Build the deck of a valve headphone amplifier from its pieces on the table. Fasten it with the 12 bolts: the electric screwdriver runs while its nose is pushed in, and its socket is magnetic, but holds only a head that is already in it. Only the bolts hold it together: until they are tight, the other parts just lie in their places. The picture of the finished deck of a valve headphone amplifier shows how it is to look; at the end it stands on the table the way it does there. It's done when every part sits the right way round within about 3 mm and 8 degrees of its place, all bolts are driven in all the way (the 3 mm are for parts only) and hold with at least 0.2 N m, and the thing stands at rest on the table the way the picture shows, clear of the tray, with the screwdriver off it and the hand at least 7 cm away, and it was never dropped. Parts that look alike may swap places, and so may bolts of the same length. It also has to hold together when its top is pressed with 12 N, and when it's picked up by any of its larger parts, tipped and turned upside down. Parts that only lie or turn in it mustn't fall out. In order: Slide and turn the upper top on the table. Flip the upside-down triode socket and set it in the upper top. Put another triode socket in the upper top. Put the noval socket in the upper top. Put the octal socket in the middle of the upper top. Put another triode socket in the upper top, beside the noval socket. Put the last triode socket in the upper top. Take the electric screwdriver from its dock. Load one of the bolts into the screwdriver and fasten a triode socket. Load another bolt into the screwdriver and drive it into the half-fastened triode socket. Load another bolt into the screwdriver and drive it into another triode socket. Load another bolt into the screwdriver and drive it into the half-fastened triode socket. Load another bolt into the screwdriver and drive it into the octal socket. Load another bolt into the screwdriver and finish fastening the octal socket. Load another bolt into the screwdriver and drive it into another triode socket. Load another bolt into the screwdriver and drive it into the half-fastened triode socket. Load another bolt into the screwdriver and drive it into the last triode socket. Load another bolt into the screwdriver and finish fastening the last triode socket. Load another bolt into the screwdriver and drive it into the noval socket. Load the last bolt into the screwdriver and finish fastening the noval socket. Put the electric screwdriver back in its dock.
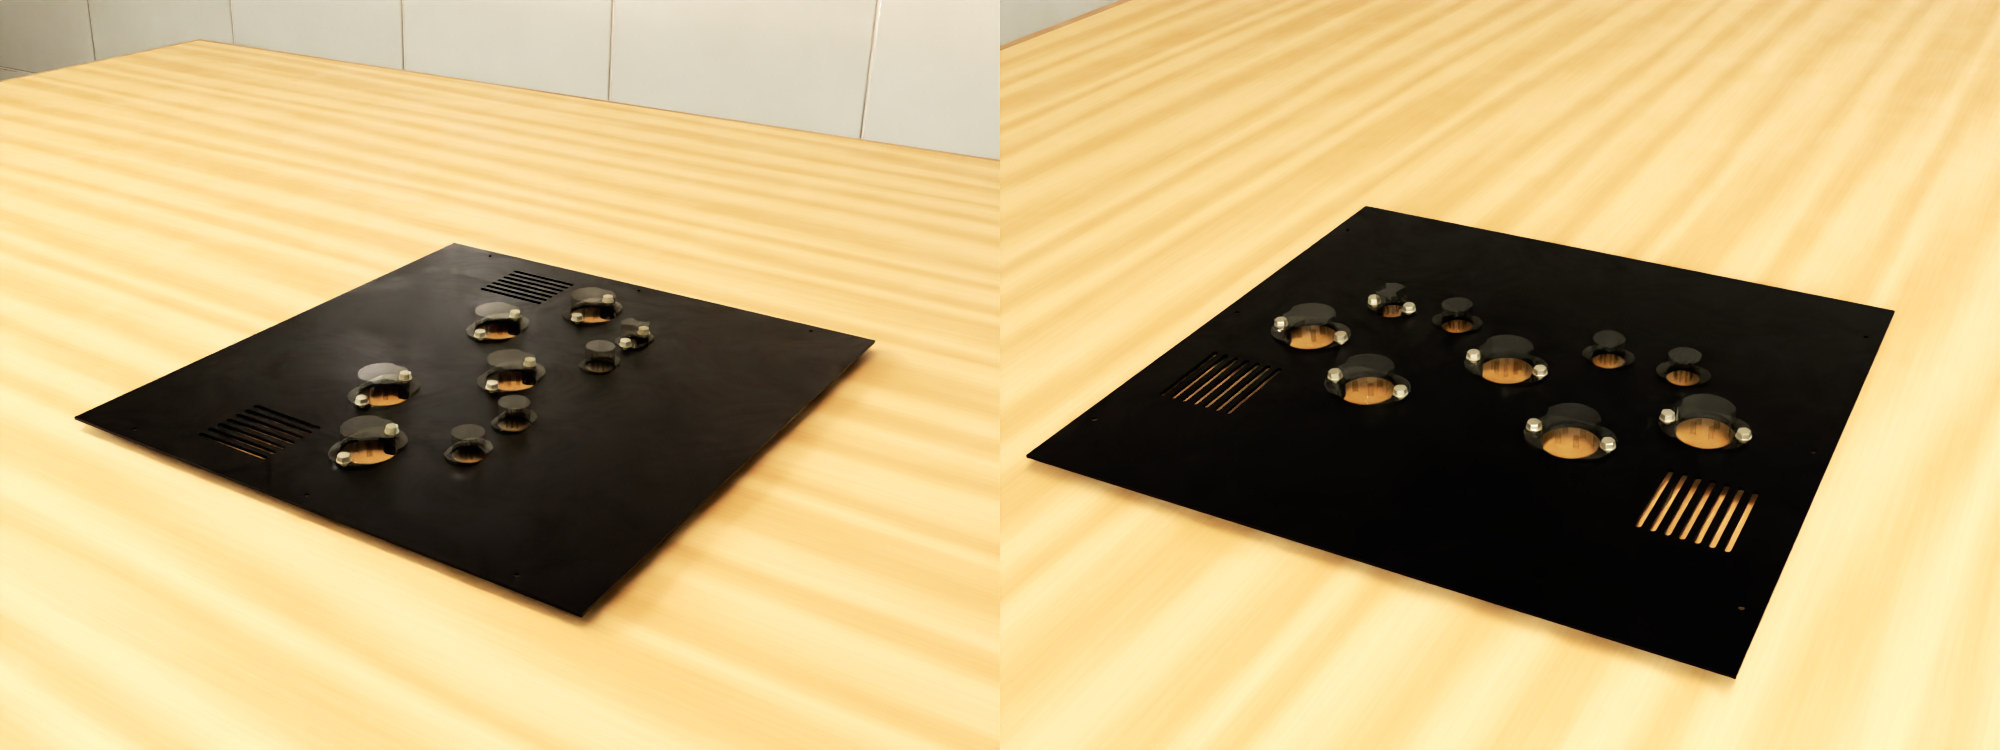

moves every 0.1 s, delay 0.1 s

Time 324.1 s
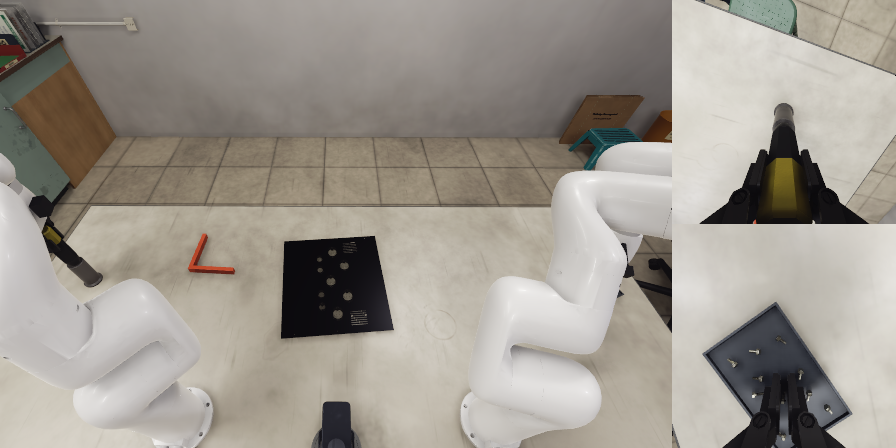C549 R678698372494597476403500524007e602589336 L323660370500600500470500595033e398567300

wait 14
R500502500
R500503500
hold
hold
hold
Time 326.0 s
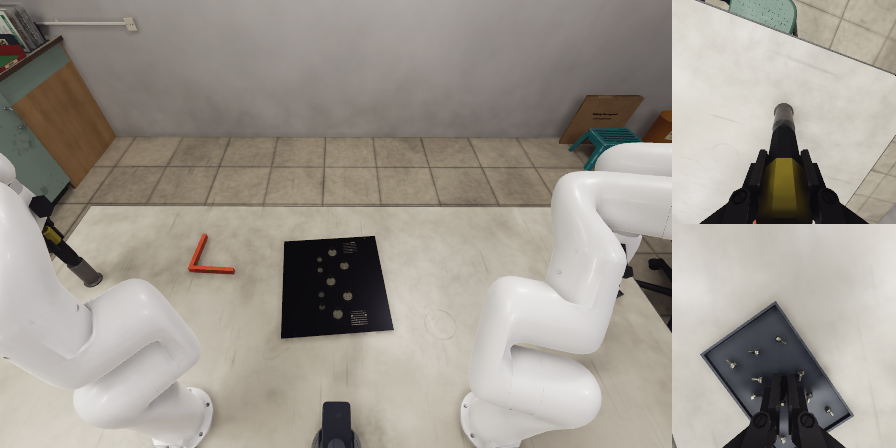C549 R678699372494597476403500524007e602590336 L323660370500600500470500595033e398567300

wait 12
R500500500500500500493
hold
hold
hold
hold
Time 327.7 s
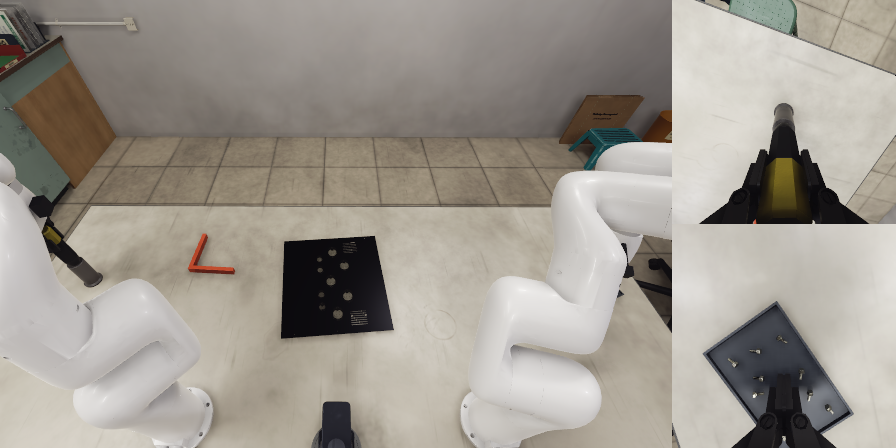C549 R678699372494597476403500524000e602589336 L324660370500600500470500595033e398567300

hold
hold
hold
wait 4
R499502499500500500514
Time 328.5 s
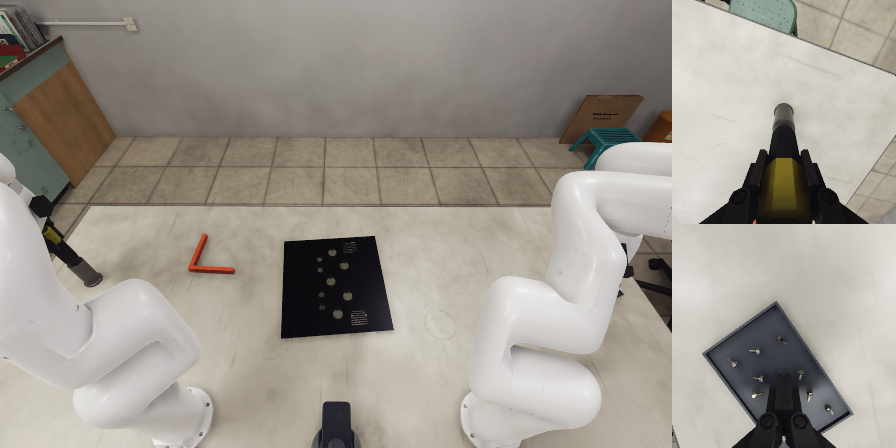C549 R678699372494597476403500524000e602590336 L324660370500600500470500595033e398567300

R499501500
R499500500
R499495501
R500488502500500500496
